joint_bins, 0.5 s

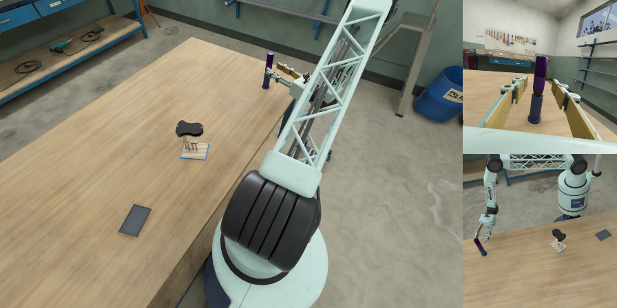R joints 88 72 97 111 86 11, 382 -878 144, 95 -32 0, -32 -95 0, 70. Torso joints 166. Base. Camera 18 149 825, 31 -49 -81, -84 -54 0

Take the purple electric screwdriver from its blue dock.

120 130 120 136 124 133 102 128 128 128 128
